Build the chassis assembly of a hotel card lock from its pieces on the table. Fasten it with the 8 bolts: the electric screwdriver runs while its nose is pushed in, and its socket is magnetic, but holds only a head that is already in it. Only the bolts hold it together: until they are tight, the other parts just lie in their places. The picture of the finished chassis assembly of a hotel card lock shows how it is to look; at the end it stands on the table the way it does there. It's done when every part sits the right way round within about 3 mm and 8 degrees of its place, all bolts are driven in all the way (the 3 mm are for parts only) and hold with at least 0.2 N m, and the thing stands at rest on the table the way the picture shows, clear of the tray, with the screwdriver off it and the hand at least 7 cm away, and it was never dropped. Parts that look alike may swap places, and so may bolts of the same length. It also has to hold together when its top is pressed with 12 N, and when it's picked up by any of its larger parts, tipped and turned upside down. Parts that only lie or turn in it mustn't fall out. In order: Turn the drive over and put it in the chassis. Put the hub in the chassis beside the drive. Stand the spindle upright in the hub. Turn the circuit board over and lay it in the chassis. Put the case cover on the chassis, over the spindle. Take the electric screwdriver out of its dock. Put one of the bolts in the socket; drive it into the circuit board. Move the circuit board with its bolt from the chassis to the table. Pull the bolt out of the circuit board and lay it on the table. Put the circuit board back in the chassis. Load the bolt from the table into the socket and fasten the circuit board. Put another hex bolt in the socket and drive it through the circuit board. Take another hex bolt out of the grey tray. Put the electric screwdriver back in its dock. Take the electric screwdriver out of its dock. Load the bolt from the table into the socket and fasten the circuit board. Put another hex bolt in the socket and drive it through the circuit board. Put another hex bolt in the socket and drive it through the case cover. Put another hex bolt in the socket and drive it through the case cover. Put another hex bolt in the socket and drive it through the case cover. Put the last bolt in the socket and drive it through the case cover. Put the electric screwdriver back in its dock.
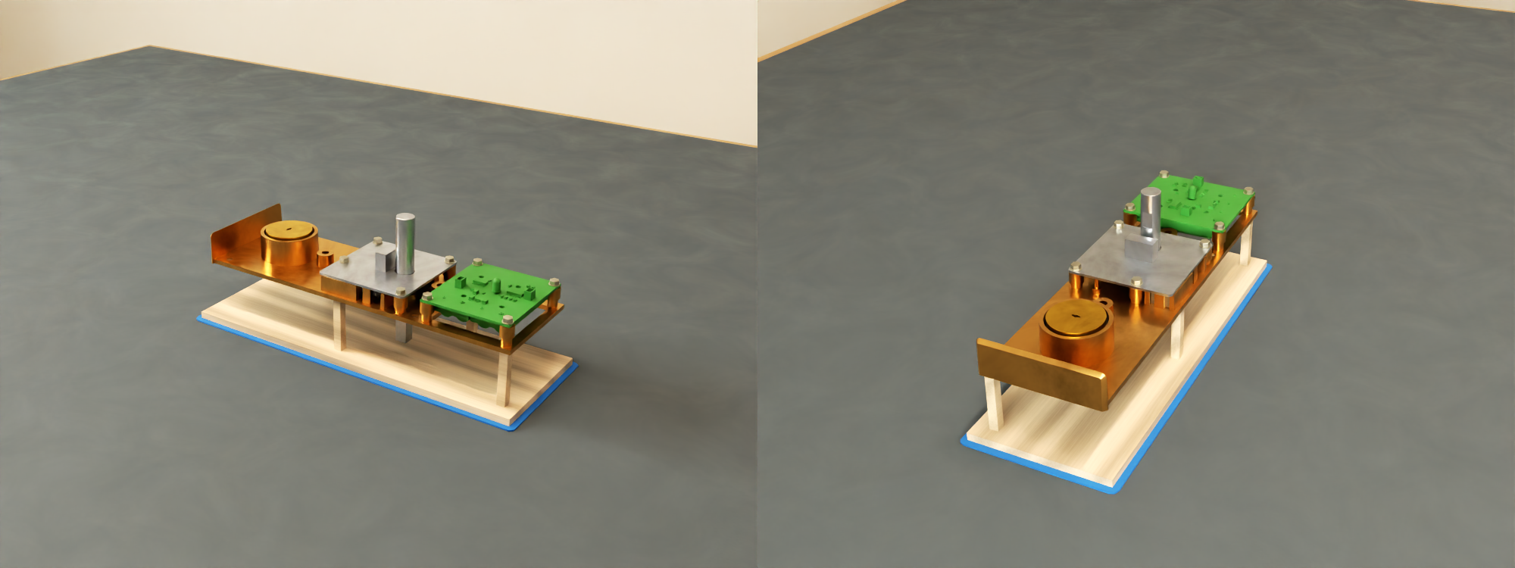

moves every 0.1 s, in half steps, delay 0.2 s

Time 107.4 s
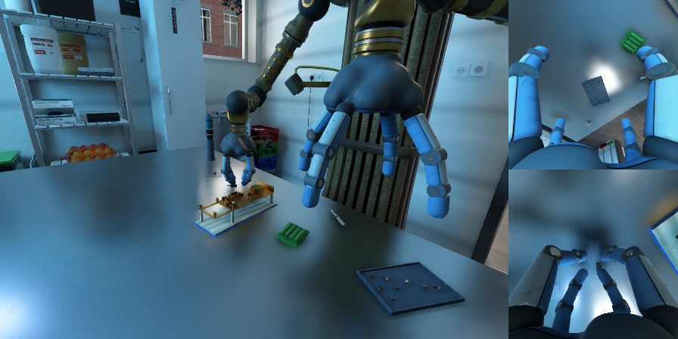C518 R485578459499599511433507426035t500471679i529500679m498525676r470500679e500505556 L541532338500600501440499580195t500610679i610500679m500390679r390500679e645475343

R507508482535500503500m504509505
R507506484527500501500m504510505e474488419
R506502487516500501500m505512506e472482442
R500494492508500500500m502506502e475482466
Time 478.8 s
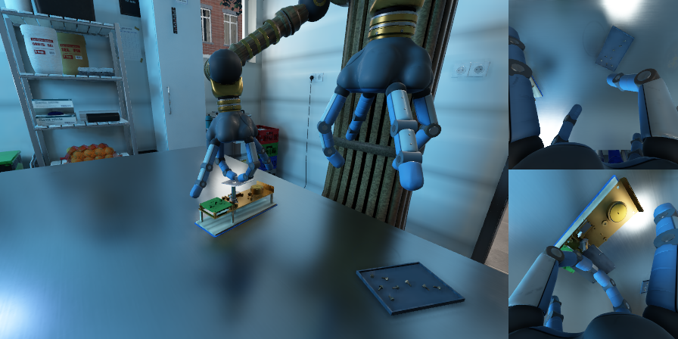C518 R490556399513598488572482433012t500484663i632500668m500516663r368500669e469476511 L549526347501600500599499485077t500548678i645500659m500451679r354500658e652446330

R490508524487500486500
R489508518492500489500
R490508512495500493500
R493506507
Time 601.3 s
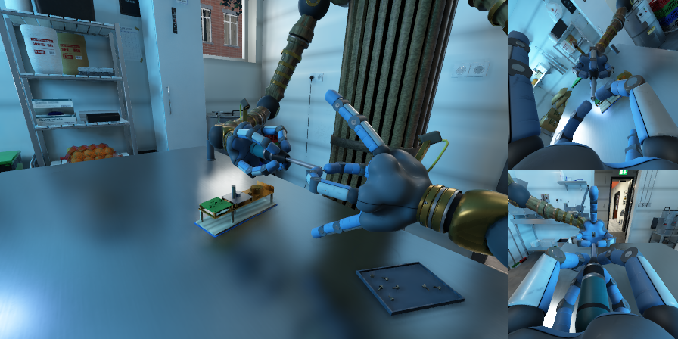C518 R515535383560500420443570457027t500478676i523501675m500524676r476500676e516517533 L532534358441500581581500559017t500518663i639500663m500482663r359500662e651495361

R497496507t497516490 L515498483498500500500
R492496510501500504500t497516490 L522500479493500497500t500495500m500505500e503484483
R488496512502498508500t497516490 L528504478489500494500
R482494514503496516500t497516490 L533508479484500489500t500497497i499500501m500506496r501500500
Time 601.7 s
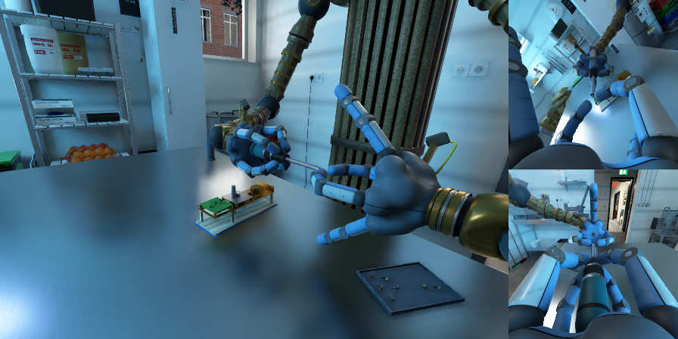C518 R514535383560501420443570457027t500478676i523501675m500524676r477501676e516517533 L535535355441501581581500559015t500517663i646500658m500483663r355500658e652493360

R476492511505494524500t497516490 L534512485479502486500t500501500i500500499m500501500r500500499
R471490510507492527500t497516490i477503486e432466505 L536514485472502483500t500501501r499500499e538464476
R471488508508490531500t497516490 L534516487470502481500i501500499
R471488508507490535500t497516490 L536518487470500479500
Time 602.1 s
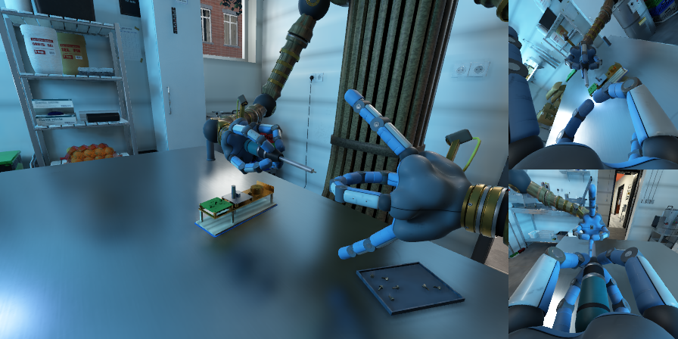C518 R509534385562511422435563457027t500478676i523501675m500524676r477501676e506512535 L542538350442517580581501559006t500514662i645500658m500488662r355500658e660488356

R473488505507490535500t497516490 L537518489470500479500e541456480
R473488505509490535500t497516490 L537516489468502480500
R471488506507490535500t497516490m498458466 L537516489468502480500
R473490507507490533500t497516490 L537518489470502479500
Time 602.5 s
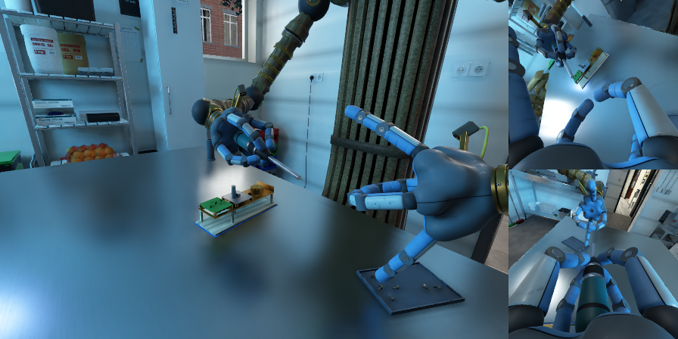C518 R503533386562531428424547455027t500478676i523501675m500524676r477500676e492503535 L549543347447544573582503558007t500514663i646500657m500487663r354500657e670478353

R473488507507490533500t497516490e442450493 L537518491470502479500e524450477
R473488505507492535500t497516490m498459467 L535514491470502479500
R471488506509492535500t497516490 L535510489470502479500
R473488507509490535500t497516490m498458466 L535506489470502479500
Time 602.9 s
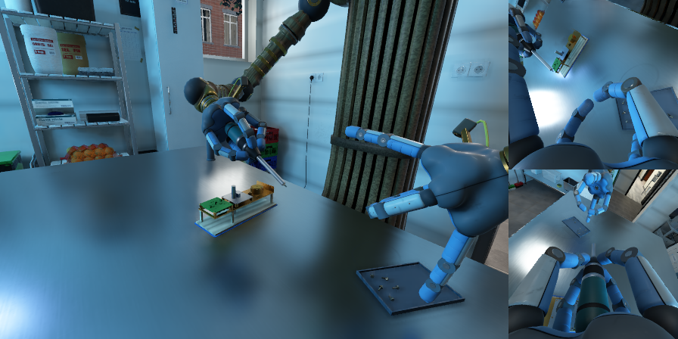C518 R497532387557551435418529451027t500478676i523501675m500524676r477500676e480493535 L557549344456567560583504556007t500514663i646500657m500487663r354500657e677468349

R473488505508488533500t497516490 L535504491470504479500
R473488505508486531500t497516490 L535504491470504479500e502440471
R471488506510484531500t497517490 L533502492471502479500
R473490505514482528500t497517490e455436460 L533504490471502479500
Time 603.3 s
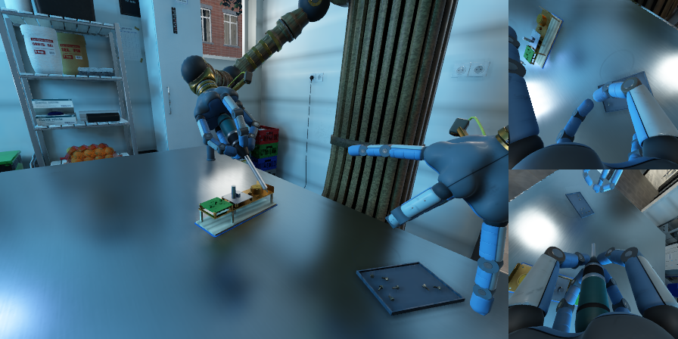C518 R490531388547568443417511445027t500478676i523501675m500524676r477500676e471482531 L565552340469585543584504554007t500514663i646500657m500487663r354500657e681456344

R473490505515480526500t497517490 L535510489469504477500
R472488503515478524500t497517490 L535520491469504477500
R472488503515476524500t497517490 L533530492471502479500
R473488505515476524500t497517490 L531542492474502481500
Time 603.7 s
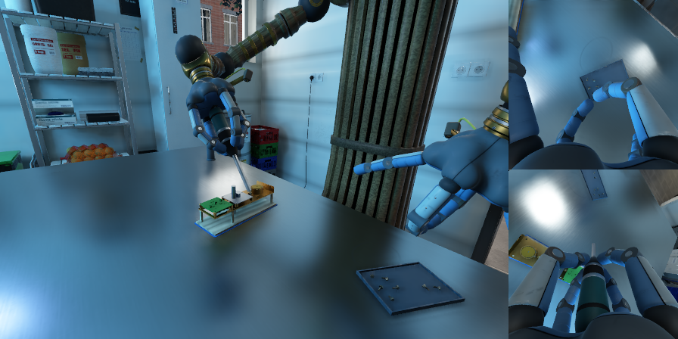C518 R484530389539582457425501434027t500478676i523501675m501524676r477500676e462469523 L573554337484596523586502551007t500514663i646500657m500487663r354500657e679446339

R474490505515478526500t497517490e479440445 L527552493476502482500e464504485
R474490503517478525500t497517490i476503486 L520556496481502485500
R472490503517476523500t497517490 L514560499488502490500
R474488503515476524500t497517490 L509558502493500495500
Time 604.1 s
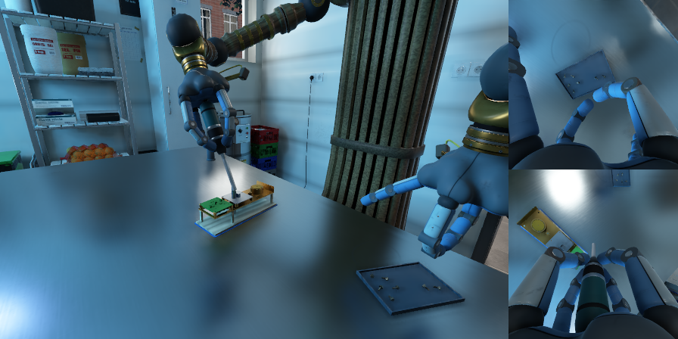C518 R477529390529592473438496421027t500478676i523501675m501524676r477501676e458456512 L580565334498600505587499550007t500514663i646500657m500487663r354500657e674446337

R474488505515478524500t497517490 L503550504
R475490507517478523500t497517490e500452447 L503538504
R474492505515478524500t497517490r538503471 L501526504
R478496504512480522500t497517490m497458466 L501514504
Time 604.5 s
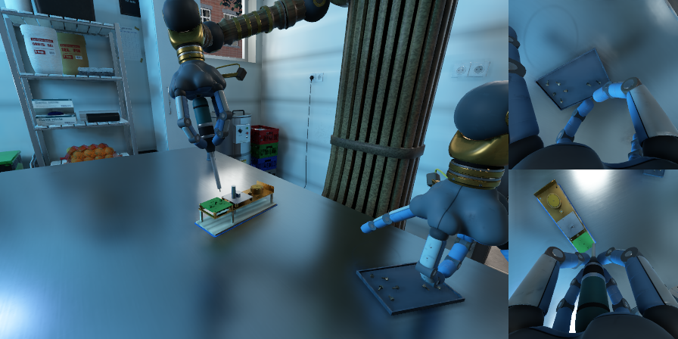C518 R471527390516598489454497411027t500478676i523501675m501524676r477501676e456446502 L581578333501600501587499550007t500514663i646500657m500487663r354500657e671453338

R481506506512484518500t497517490i476503485
R487512505509488513500t497517490
R493518503505492507500t497517490
R496516503t497517490e505502485
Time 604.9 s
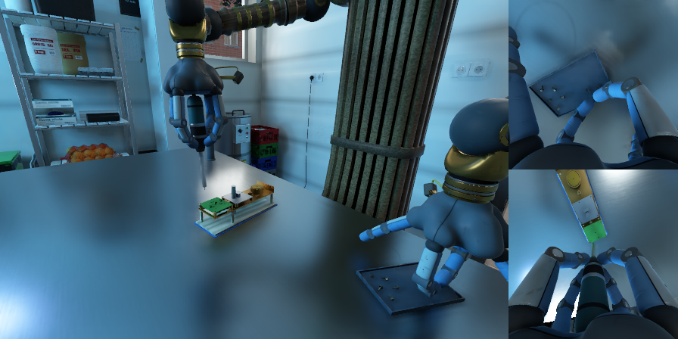C518 R465529391502600499467500406027t500478676i523500675m501524676r477500676e457441495 L581581334501600500587499550007t500514663i646500657m500487663r354500657e670455339

R501512504500500502500t497517490
R501506504t497517490r539503471
Rt497517490
Rt497517490
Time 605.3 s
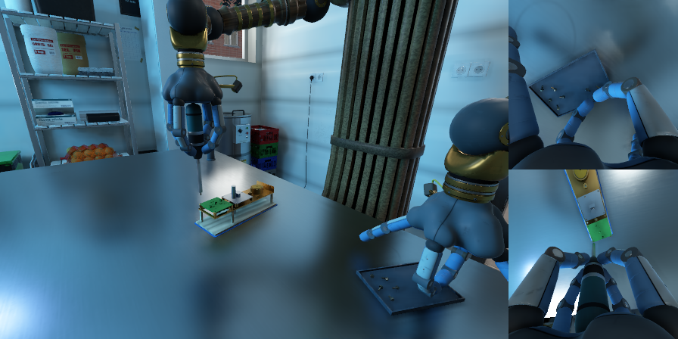C518 R465533391500600501469501405027t500478676i523500675m501524676r477500676e458442494 L581581334501600500587499550007t500514663i646500657m500487663r354500657e670455339

Rt497517490r538503472
Rt497517490
Rt497517490
Rt497517490r538503471
Rt497517490
Rt497517490m497459467
Rt497517490i475502485
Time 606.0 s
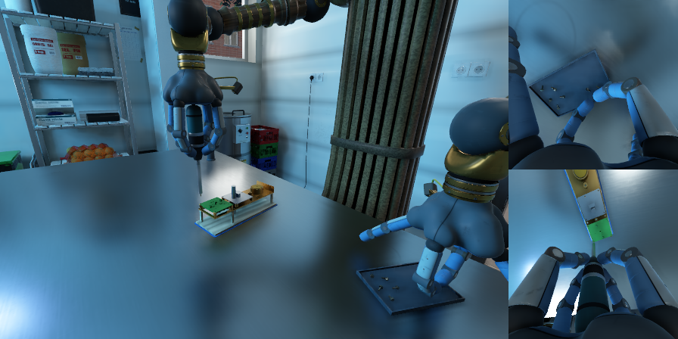C518 R465533391500600501469501405027t500478676i523500675m501524676r477500676e458442494 L581581334501600500587499550007t500514663i646500657m500487663r354500657e670455339

Rt497517490
Rt497517490
Rt497517490
Rt497517490
Rt497517490
Rt497517490
Rt497517490
Rt497517489
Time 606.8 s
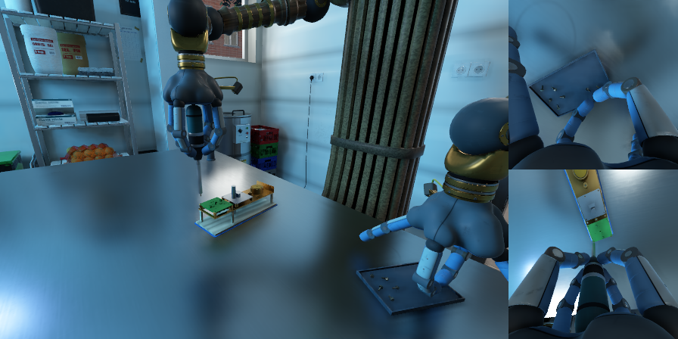C518 R465533391500600501469501405027t500478676i523500675m501524676r477500676e458442494 L581581334501600500587499550007t500514663i646500657m500487663r354500657e670455339

Rt497518489
Rt497518489
Rt497518489
Rt497518489
Rt497518489
Rt497518489
Rt497518489i475503484
Rt497518489
Rt497518489
Rt497518490m497459468
Rt497518490r538502472
Rt497518489
Rt497518489i475502484
Rt497518489r538503472
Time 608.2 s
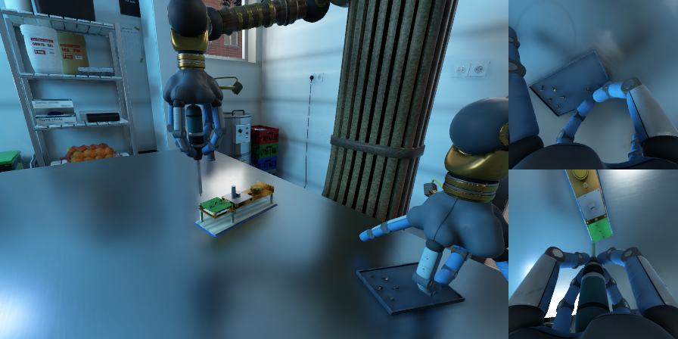C518 R465533391500600501469501405027t500477676i523500675m500524676r477500676e458442494 L581581334501600500587499550007t500514663i646500657m500487663r354500657e670455339

Rt497518489
Rt497518489m497460468
Rt497518489
Rt497518489
Rt497518489
Rt497518489
Rt497518489
Rt497518489
Rt497518489
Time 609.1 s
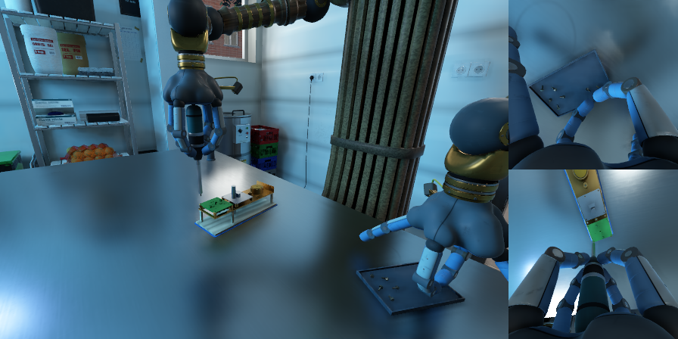C518 R465533391500600501469501405027t500477676i523500675m500524676r477500676e458442494 L581581334501600500587499550007t500514663i646500657m500487663r354500657e670455339

Rt497518489
Rt497518489i474502484
Rt497518489
Rt497518489
Rt497518489m497460469
Rt497518489
Rt497518489
Rt497518489
Rt497518489
Rt497519489r538502472
Rt497519489
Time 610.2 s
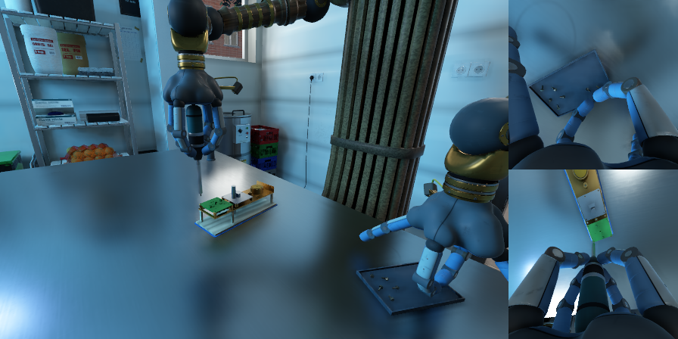C518 R465533391500600501469501405027t500477676i523500675m500524676r477500676e458442494 L581581334501600500587499550007t500514663i646500657m500487663r354500657e670455339

Rt497519489
Rt497519488
Rt497519488
Rt497519488
Rt497519488i474502483
Rt497519488
Rt497519488
Rt497519488
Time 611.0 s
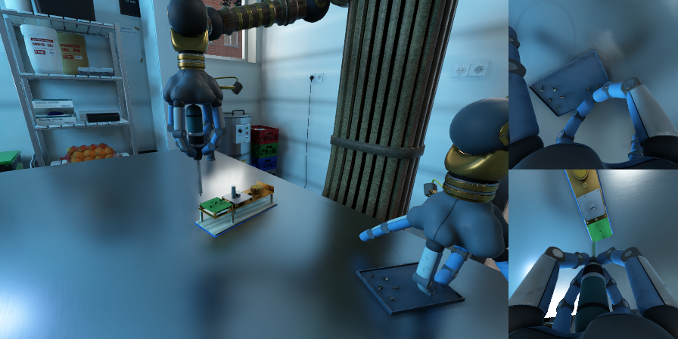C518 R465533391500600501469501405027t500478676i523500675m500524676r477500676e458442494 L581581334501600500587499550007t500514663i646500657m500487663r354500657e670455339

Rt497519488
Rt497519488m498461469
Rt497519488
Rt497519488
Rt497519488
Rt497519488
R500504502t497519489
R502514500t497519489m498461470
R502520500t497519488
R500518502t497519488
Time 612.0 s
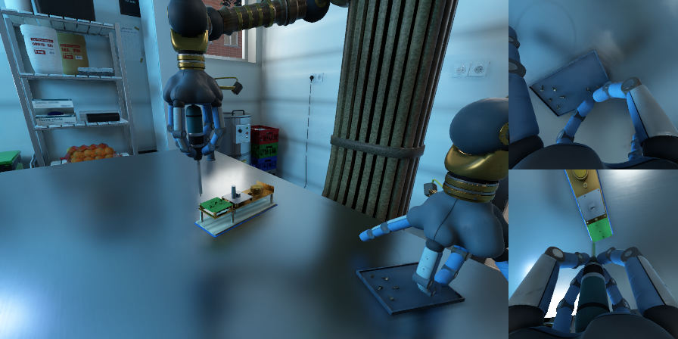C518 R465534391500600501469501405027t500478676i523500675m500524676r477500676e458443493 L581581334501600500587499550007t500514663i646500657m500487663r354500657e670455339

R500510502t497519488
R500502502498500500500t497519488
Rt497519488
R501498504t497519488
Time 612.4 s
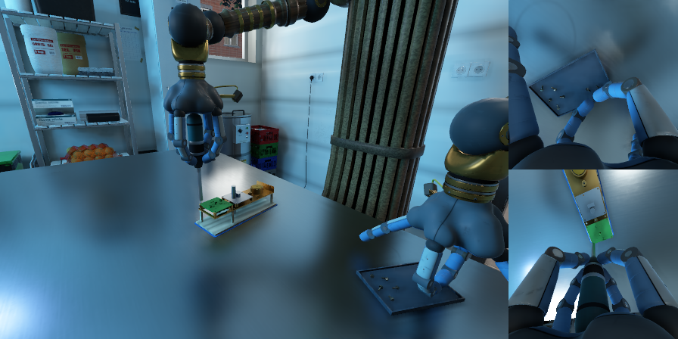C518 R465538390500600501469501405027t500478676i523500675m500524676r477500676e459445493 L581581334501600500587499550007t500514663i646500657m500487663r354500657e670455339

R501500506t497519488
Rt497519488
R501498504t497519488
Rt497519488
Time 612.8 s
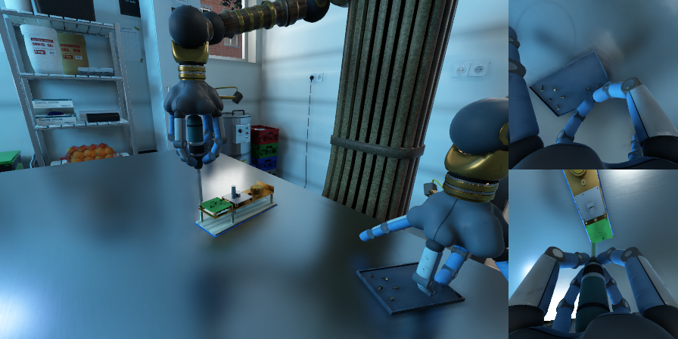C518 R465539391500600501469501405027t500478676i523500675m500524676r477500676e459446493 L581581334501600500587499550007t500514663i646500657m500487663r354500657e670455339

Rt497519488i473501483
Rt497519488
Rt497519488
Rt497519488
Rt497519488
Rt497519488
Rt497519488
Rt497519488
Rt497519488
R501500504t497519488
R501504504t497519488
R501504504t497519488
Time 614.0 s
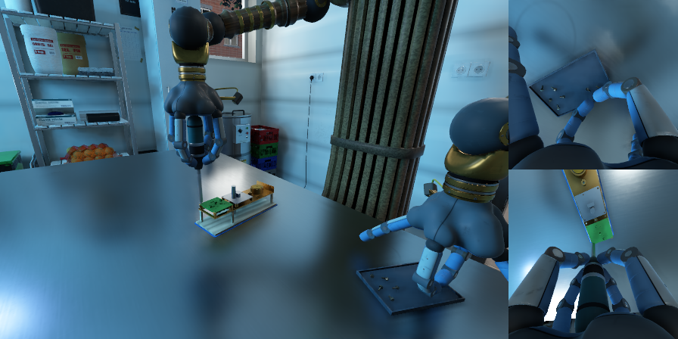C518 R465539391500600501469501405027t500478676i523500675m500524676r477500676e459446493 L581581334501600500587499550007t500514663i646500657m500487663r354500657e670455339

R501506504t497519488
Rt497519488
Rt497519488m498462471
R500506502t497519488
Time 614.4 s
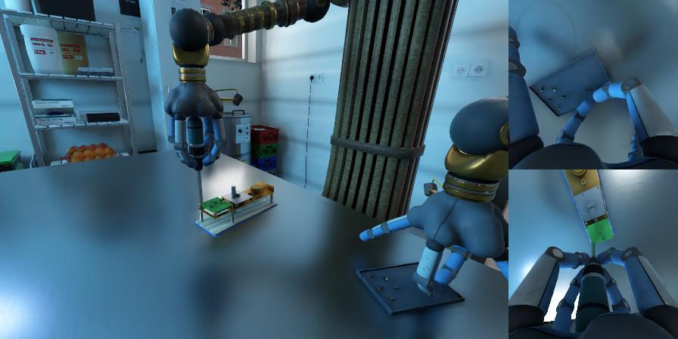C518 R465540391500600501469501405026t500478676i523500675m500524676r477500676e459446493 L581581334501600500587499550007t500514663i646500657m500487663r354500657e670455339

Rt497519488
R501506504t497519488i473501482
R501506506t497519488
R501508506t497519488i473502482
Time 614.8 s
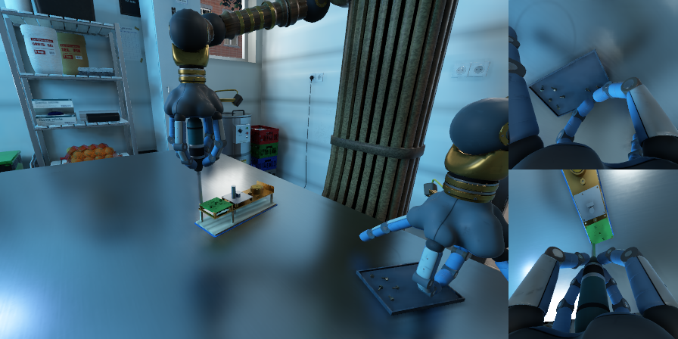C518 R465540390500600500469500405026t500478676i523500675m501524676r477501676e459446493 L581581334501600500587499550007t500514663i646500657m500487663r354500657e670455339

Rt497519488m497461471r537501473
Rt497519488
R499508506t497519488
Rt497519488
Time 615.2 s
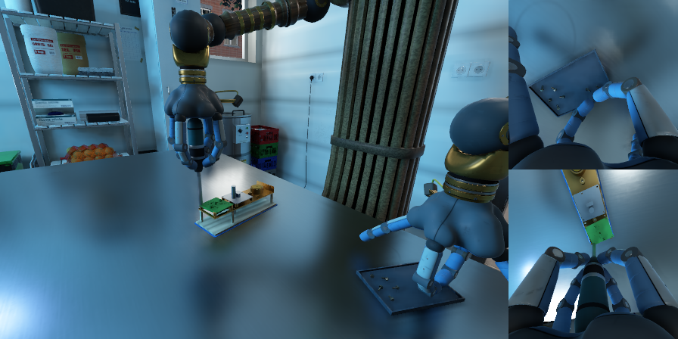C518 R465541390500600500469500405026t500478676i524500675m501524676r477501676e459447493 L581581334501600500587499550007t500514663i646500657m500487663r354500657e670455339

R501506506t497519488r537500473
R501508506t497519488m496462471
Rt497519488
Rt497519488
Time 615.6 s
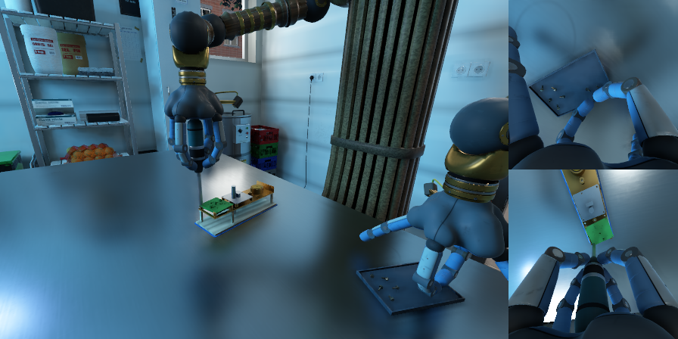C518 R465541390500600500469500405026t500478676i523500675m501524676r477500676e460447493 L581580334501600500587499550007t500514663i646500657m500487663r354500657e670455339

R499508506t497519488
Rt497519488
Rt497519488
Rt497519488i472501482
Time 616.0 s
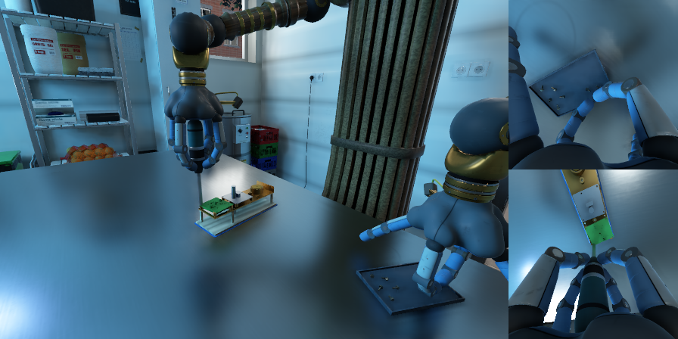C518 R465541390500600500469499405026t500478676i523500675m501524676r477500676e460448493 L581581334501600500587499550007t500514663i646500657m500487663r354500657e670455339

R501508506t497519488
Rt497519488
Rt497519488
R499508506t497519488
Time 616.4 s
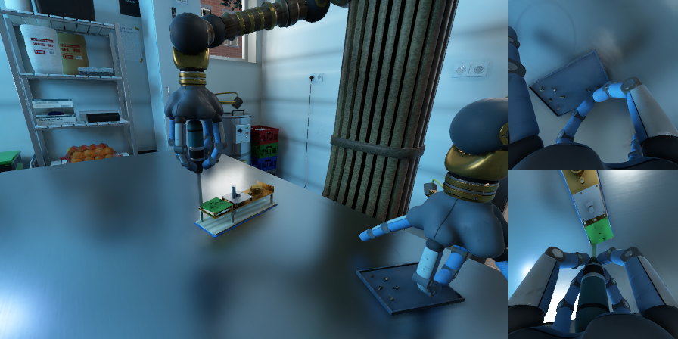C518 R465541390500600500469499405026t500478676i523500675m500524676r477500676e460448493 L581581334501600500587499550007t500514663i646500657m500487663r354500657e670455339

Rt497519488m497462472
Rt497519488
Rt500522486i469500479m500465476r534500477
hold
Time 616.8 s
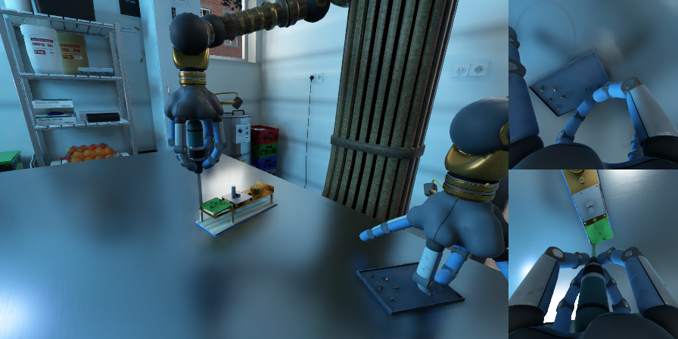C518 R465541390500600500469500405026t500478676i523500675m500524676r477500676e460448493 L581581334501600500587499550007t500514663i646500657m500487663r354500657e670455339

hold
Rm499464475
Rr534499476
hold
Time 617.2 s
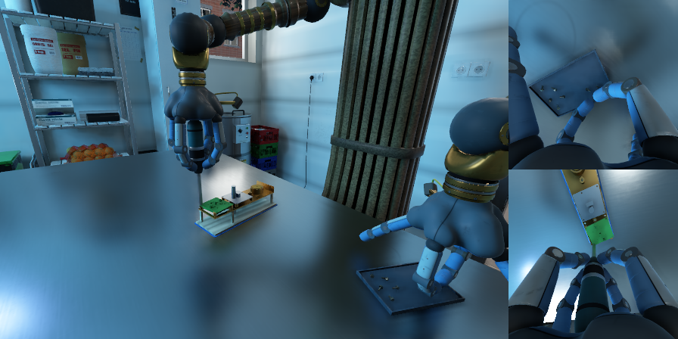C518 R465541390500600500469500405026t500478676i523500675m501524676r477500676e460448493 L581581334501600500587499550007t500514663i646500657m500487663r354500657e670455339

hold
Re636752506
hold
R492516522m499465475r534500476
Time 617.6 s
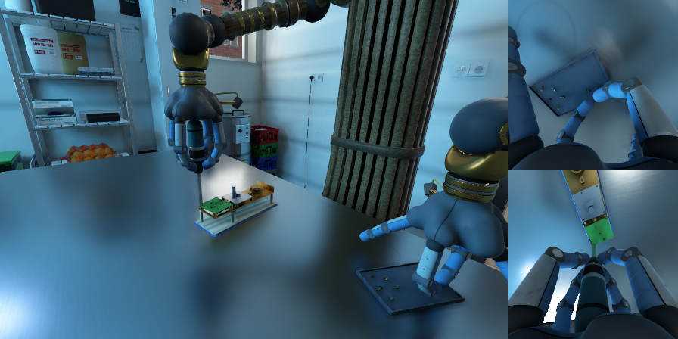C518 R466541388500600499472499404027t500478676i523500675m501524676r477500676e462453493 L581580334501600500587499550007t500514663i646500657m500487663r354500657e670455339

hold
hold
hold
Rt500520486m498463474
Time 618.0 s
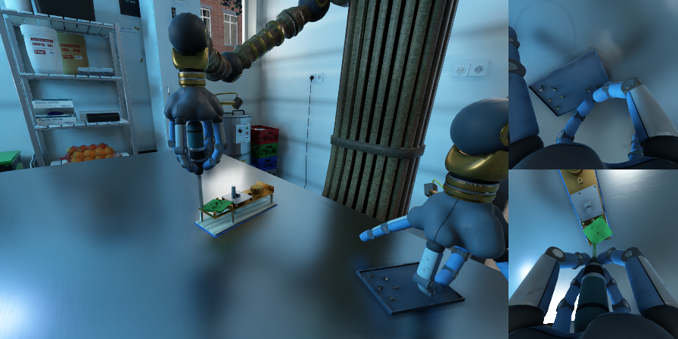C518 R465542390501600499469499405026t500479675i523501675m501525676r477501676e477480496 L582580333501600500587499550007t500514663i646500657m500487663r354500657e670455339

R500508508
R500508508
R500508508
R500508508
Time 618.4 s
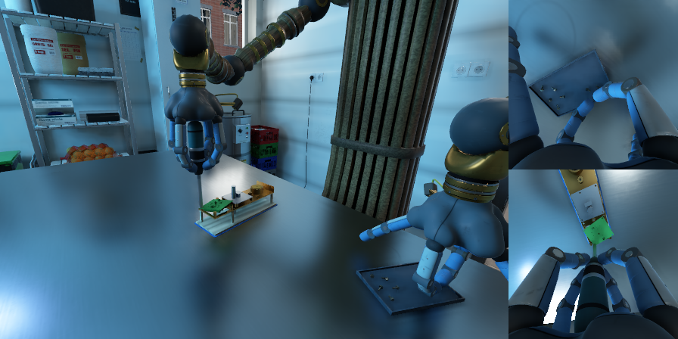C518 R465542390500600498469498405026t500479675i523501675m501524676r477501676e477480496 L581581334501600500587499550007t500514663i646500657m500487663r354500657e670455339

hold
hold
hold
hold
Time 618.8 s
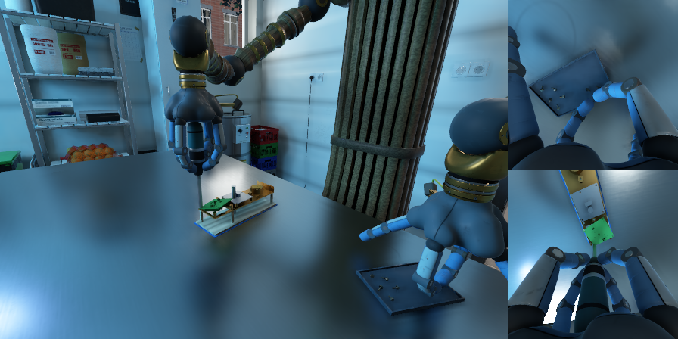C518 R465543390500600498469498405026t500479675i523501675m501524676r477501676e477480496 L581581334501600500587499550007t500514663i646500657m500487663r354500657e670455339

hold
hold
Re538530476
Rt500520487
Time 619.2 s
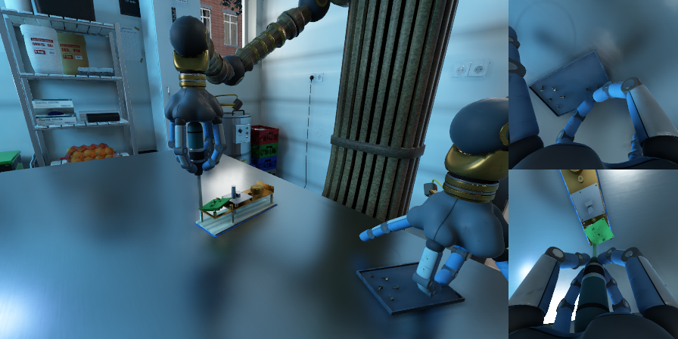C518 R465543390500600498469498405026t500479675i523501675m501524676r477501676e477480496 L581581334501600500587499550007t500514663i646500657m500487663r354500657e670455339

hold
hold
hold
R502506508
